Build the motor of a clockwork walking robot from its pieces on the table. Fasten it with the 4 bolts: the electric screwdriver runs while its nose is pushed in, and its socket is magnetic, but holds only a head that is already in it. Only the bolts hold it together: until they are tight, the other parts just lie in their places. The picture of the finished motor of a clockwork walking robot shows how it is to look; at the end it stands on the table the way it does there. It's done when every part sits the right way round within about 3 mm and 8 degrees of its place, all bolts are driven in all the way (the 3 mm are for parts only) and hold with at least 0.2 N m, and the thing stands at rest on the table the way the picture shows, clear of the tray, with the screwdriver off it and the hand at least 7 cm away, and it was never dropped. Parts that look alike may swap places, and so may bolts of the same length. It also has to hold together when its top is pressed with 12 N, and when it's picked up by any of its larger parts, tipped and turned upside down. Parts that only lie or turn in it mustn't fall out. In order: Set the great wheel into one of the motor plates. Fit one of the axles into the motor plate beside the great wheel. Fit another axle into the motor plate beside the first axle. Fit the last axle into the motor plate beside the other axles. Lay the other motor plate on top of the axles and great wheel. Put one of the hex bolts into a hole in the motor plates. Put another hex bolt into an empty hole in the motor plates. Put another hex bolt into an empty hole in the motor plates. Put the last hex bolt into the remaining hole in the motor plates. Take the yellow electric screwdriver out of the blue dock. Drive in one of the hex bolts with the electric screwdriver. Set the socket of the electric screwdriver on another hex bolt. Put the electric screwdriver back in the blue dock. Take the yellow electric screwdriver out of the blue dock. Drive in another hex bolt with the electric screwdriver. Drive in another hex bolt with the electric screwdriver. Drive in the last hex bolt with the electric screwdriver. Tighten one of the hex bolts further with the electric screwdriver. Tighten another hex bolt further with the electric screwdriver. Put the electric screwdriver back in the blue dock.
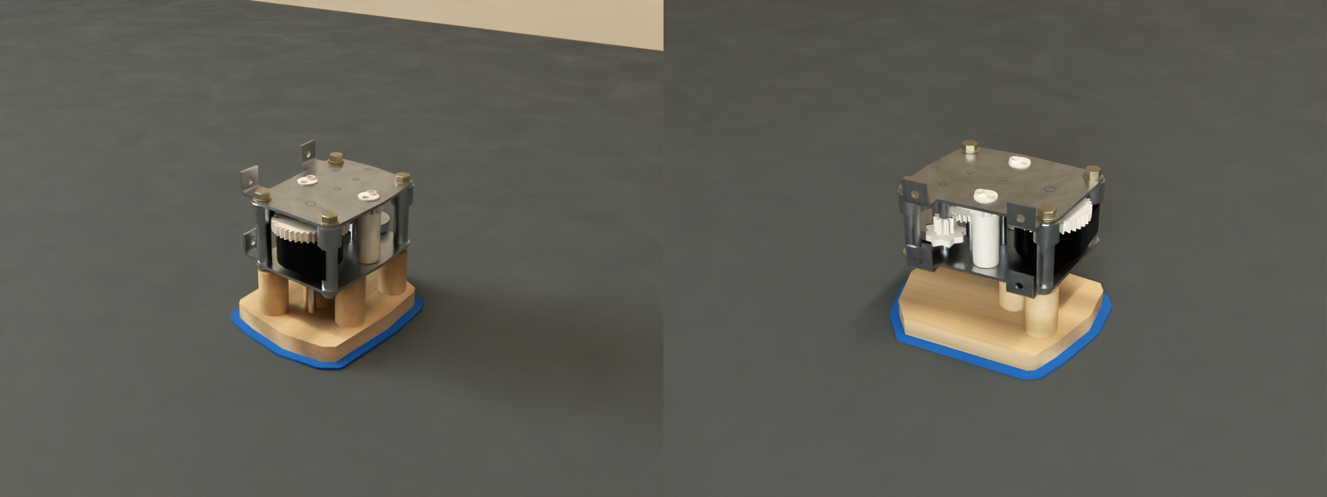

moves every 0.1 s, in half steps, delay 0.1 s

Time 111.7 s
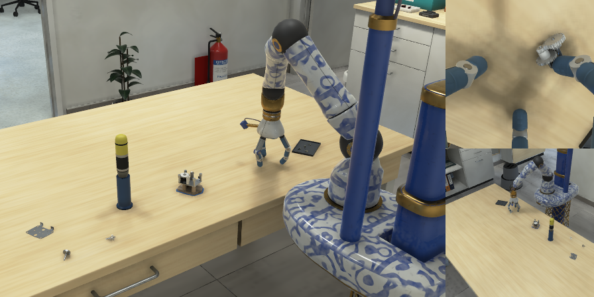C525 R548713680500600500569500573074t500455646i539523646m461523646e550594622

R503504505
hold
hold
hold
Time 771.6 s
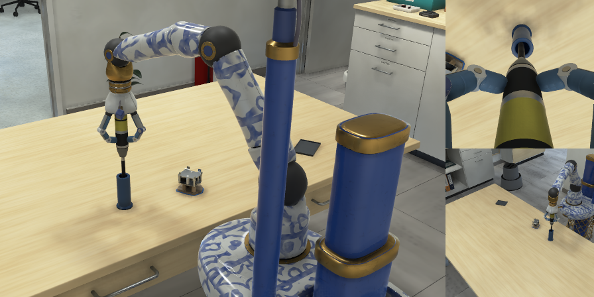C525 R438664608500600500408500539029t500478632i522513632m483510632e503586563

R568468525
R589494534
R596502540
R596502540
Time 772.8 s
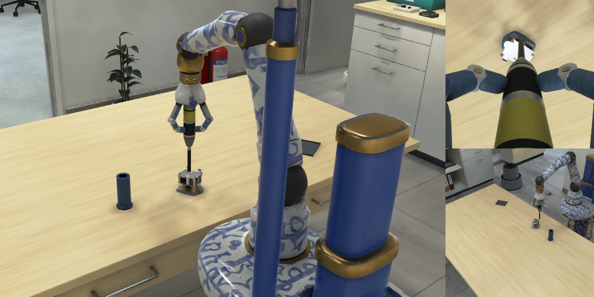C525 R483666626500600500408500539029t500478632i522513632m483509632e524577560

hold
hold
hold
Ri481487485
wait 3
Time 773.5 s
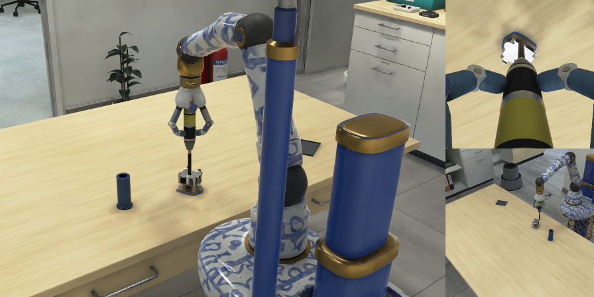C525 R483668626500600500408500539029t500478632i522513632m483509632e523577561

Rm520488483
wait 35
R502498500
R510498500502500500500
R518498502
R520502502
R516506501
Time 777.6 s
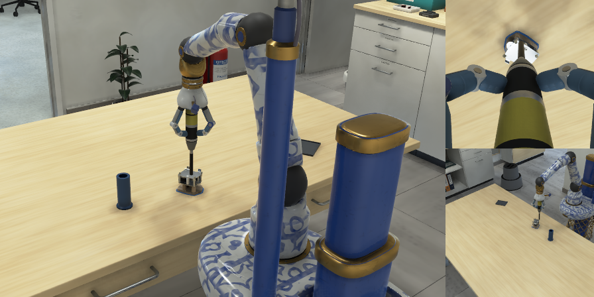C525 R485668627500600501408500539029t500478632i522513632m483509632e524577560

hold
R502498500
hold
hold
hold
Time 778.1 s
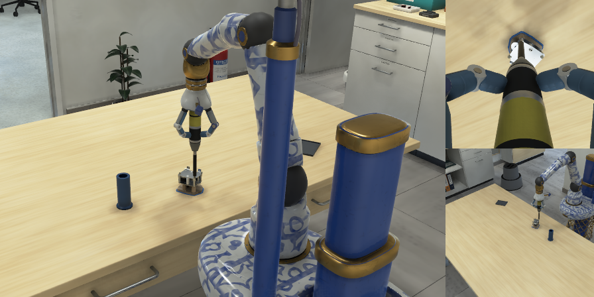C525 R487669627500600501408500539029t500478632i522513632m483509632e525577561

Rt500514491
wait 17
R500500500m520487482
R500502500
R500504500
R502504500
R500502500
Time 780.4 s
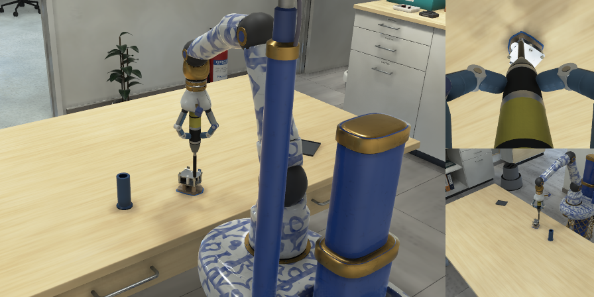C525 R487670627500600501408500539029t500478632i522513632m483509632e525577561

hold
R498500502
hold
R497498503
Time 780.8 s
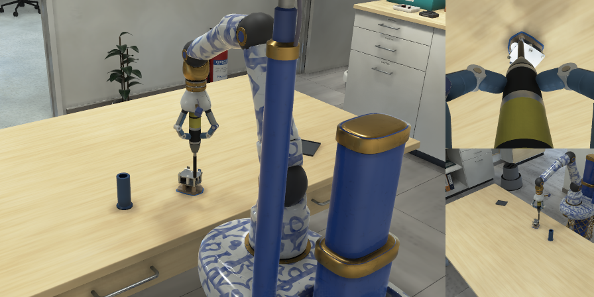C525 R487670627500600501408500539029t500478632i522512632m483509632e524577561

hold
R497498503
R497498503502500502500
hold
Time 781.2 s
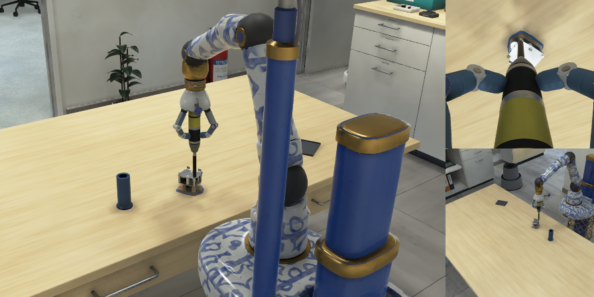C525 R487670628501600500408500539029t500478632i523512632m483509632e524578562

Rm519488483
R500498500502492500500
R498498500502480500500i480488486
R498498498502472500500
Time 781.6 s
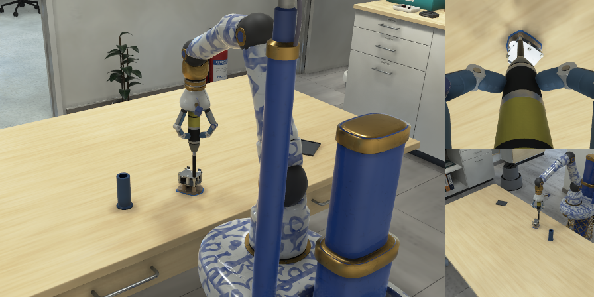C525 R487670628500600501406500535029t500477632i523512632m483509632e524578562

R501498496500470500500
R503498497500470502500
R504498499502470502500
R504498501500470500500
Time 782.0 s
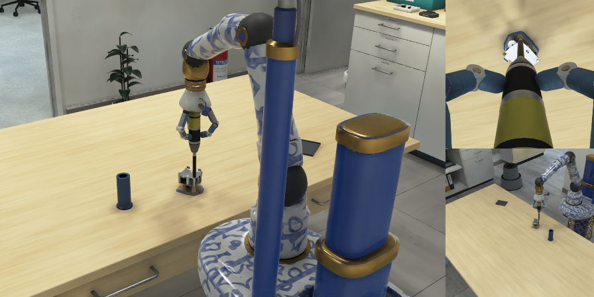C525 R487670627499600501401499513029t500477632i523512632m483509632e525577562

R502498502500470500500
R499498504500470500500
R499498504500470500500
R497498503500470500500
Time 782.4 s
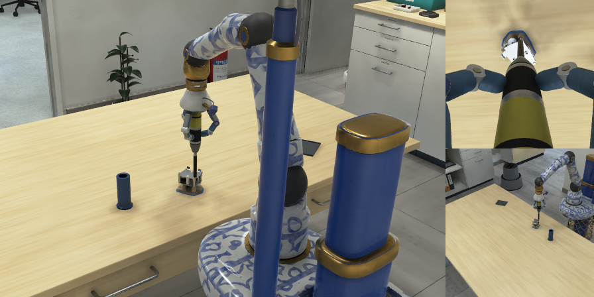C525 R487670628499600501400499491029t500477632i523512632m483509632e526577562

R496498501500470500500
R496498499500470500500
R497498497500470500500
R499498496500470500500
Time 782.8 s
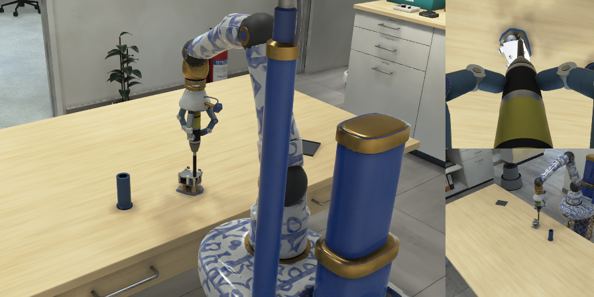C525 R486670628499600500405499468029t500477632i523512632m483508632e526578563

R500498498500470500500
R500500498500470500500
R500498498500470500500
R500498498500470500500
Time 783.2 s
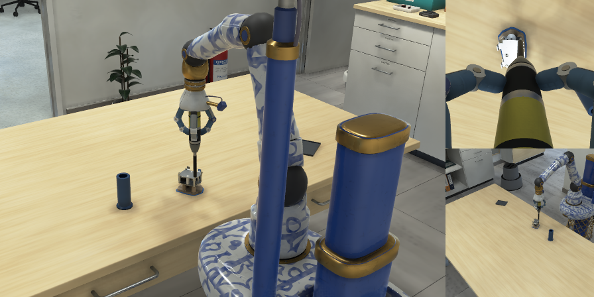C525 R486670627500600500415500448029t500477632i523512632m483508632e526578563

R502498502500470502500
R500498502500470502500
R498500500500470500500
R498500500500478500500
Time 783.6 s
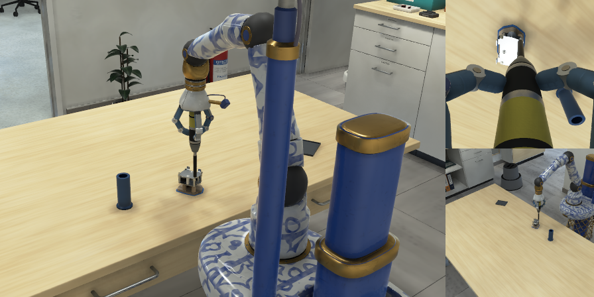C525 R486670628499600500429499430029t500477632i523512632m483508632e527578564

hold
hold
hold
hold
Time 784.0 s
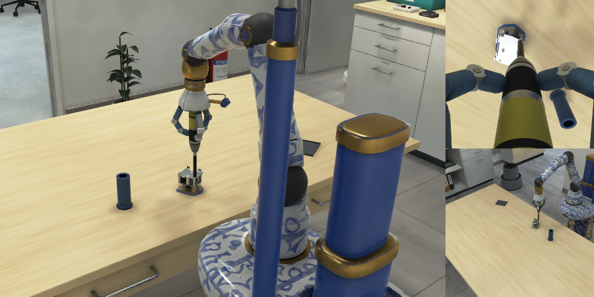C525 R486670628499600499434499425029t500477632i523512632m483508632e527578564

hold
hold
hold
hold
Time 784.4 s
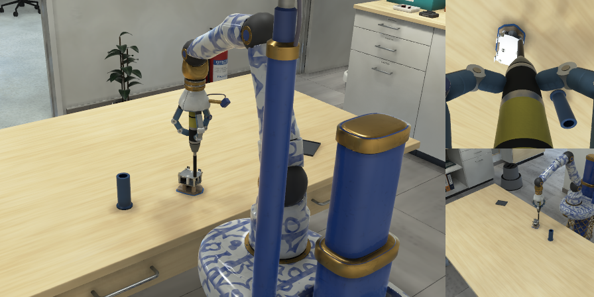C525 R486670628499600500434499425029t500477632i523512632m483508632e527578564

hold
hold
hold
Ri480488485
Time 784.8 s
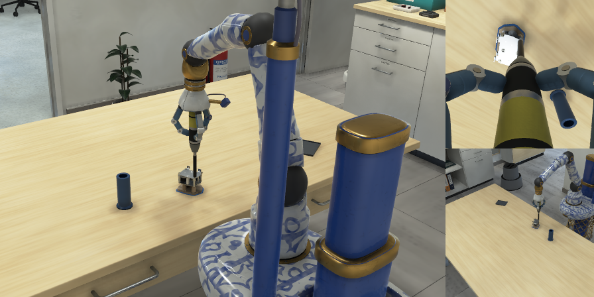C525 R486670628499600500434499425029t500477632i523512632m483508632e527578564

hold
hold
hold
hold
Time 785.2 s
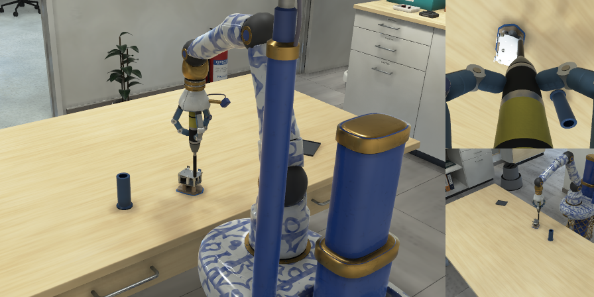C525 R486670628499600499434499425029t500477632i523512632m483508632e527578564

Rm518488484
hold
hold
hold
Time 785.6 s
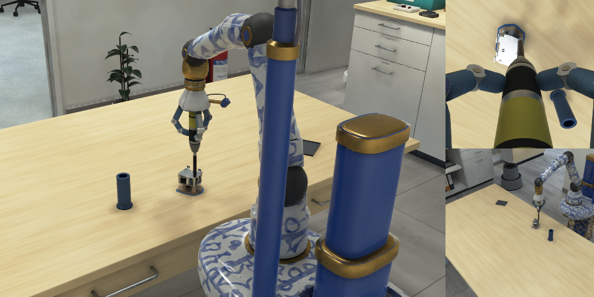C525 R486670628499600499434499425029t500477632i523512632m483508632e527578564

hold
hold
hold
hold
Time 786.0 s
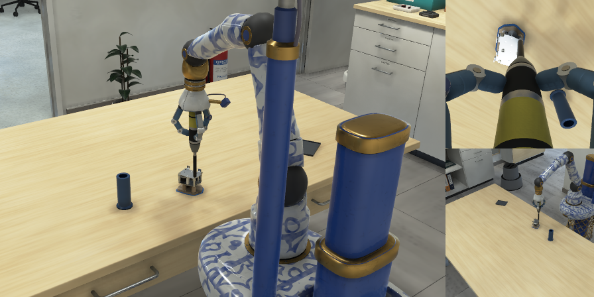C525 R486670628499600499434499425029t500477632i523512632m483508632e527578564

hold
hold
hold
R498500498
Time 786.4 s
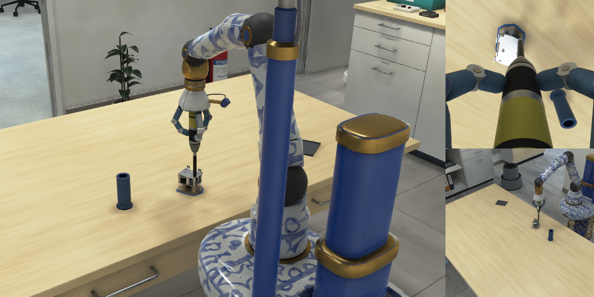C525 R486670628499600499434499425029t500477632i523512632m483508632e527578564

R498500498502500502500
hold
hold
hold
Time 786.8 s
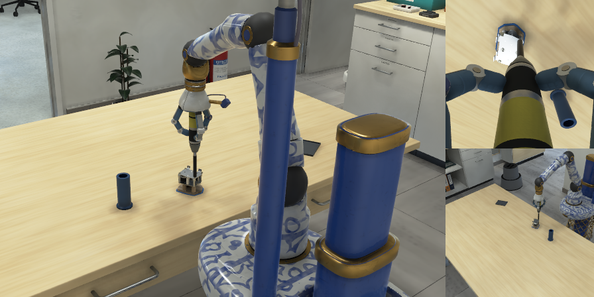C525 R486670627499600500434499425029t500477632i523512632m483508632e527578563

hold
hold
hold
Rt500515490
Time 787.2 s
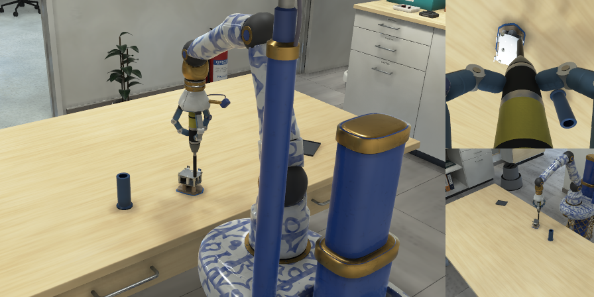C525 R486670627499600500434499425029t500477632i523512632m483508632e527578563

hold
hold
hold
hold
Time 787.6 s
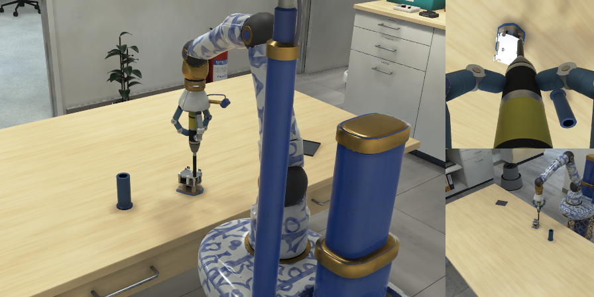C525 R486670627498600500434499425029t500477632i523512632m483508632e527578563

Rm519489484
hold
hold
hold
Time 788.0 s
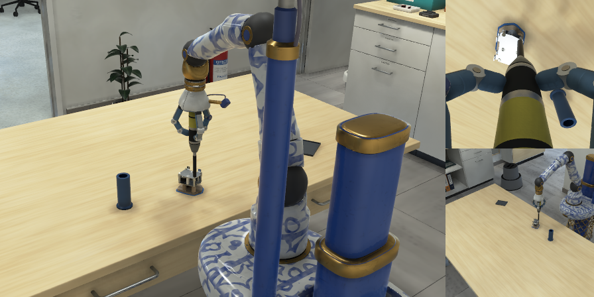C525 R486670627498600500434499425029t500477632i523512632m483508632e527578564

hold
hold
hold
hold
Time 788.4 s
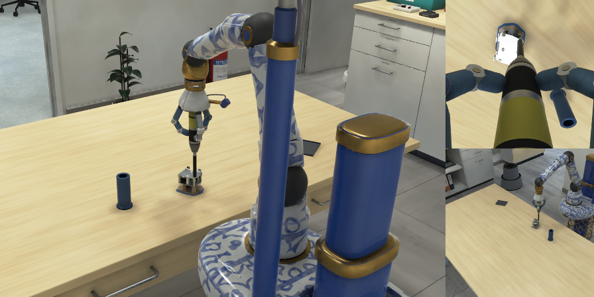C525 R486670627498600500434499425029t500477632i523512632m483508632e527578563

hold
hold
hold
hold
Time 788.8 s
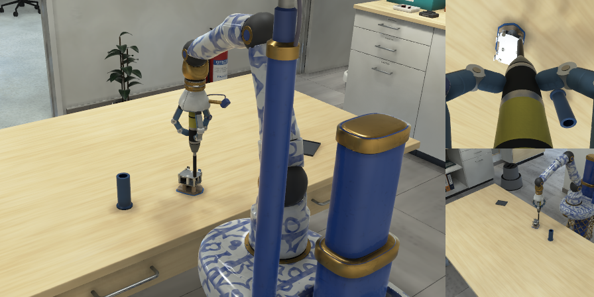C525 R486670627498600500434499425029t500477632i523512632m483508632e527578563

hold
hold
hold
Ri481487485
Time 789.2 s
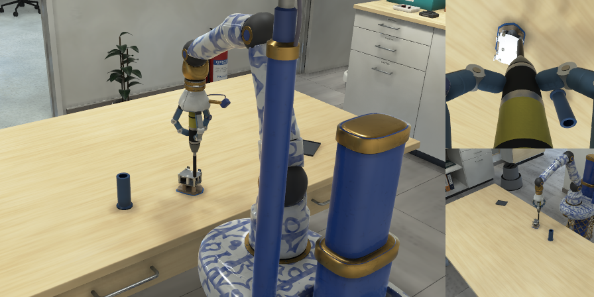C525 R486670627498600500434499425029t500477632i523512632m483508632e527578563

hold
R498500498
R497500497
R495500497
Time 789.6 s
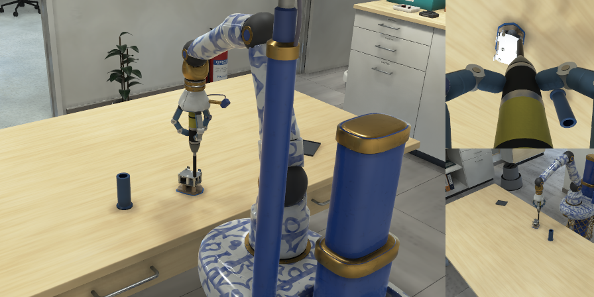C525 R486670627498600500434499425029t500477632i523511632m483508632e527577563

hold
Rm518490485
Ri480488486
hold
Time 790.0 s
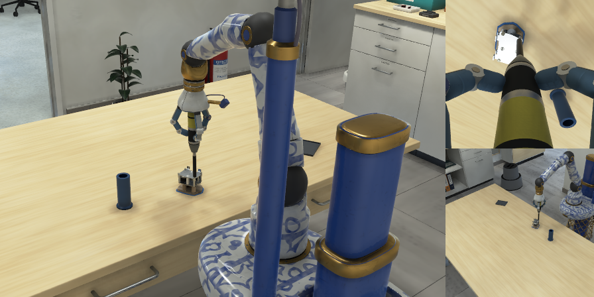C525 R485670627499600501434500425029t500477632i523511632m484508632e527577563

Rt500516490
hold
hold
hold
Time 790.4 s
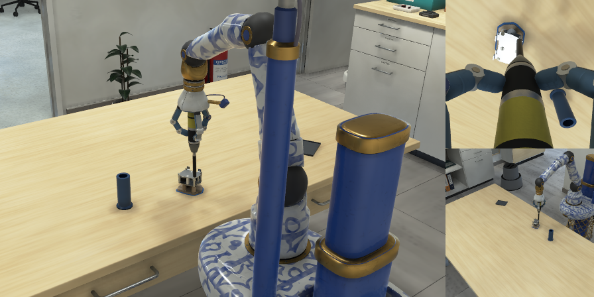C525 R485670627499600501434500425029t500477632i523511632m484508632e527577563

Rm518489485
hold
hold
hold
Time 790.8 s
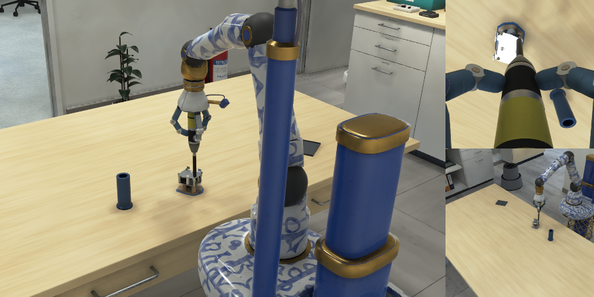C525 R485670627499600501434500425029t500477632i523511632m484508632e527577563

hold
hold
hold
hold
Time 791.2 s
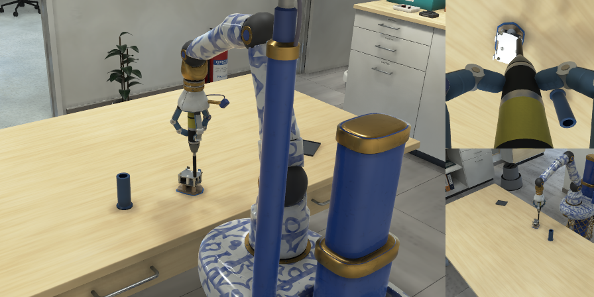C525 R485670627499600501434500425029t500477632i523511632m484508632e527577563

hold
hold
hold
hold
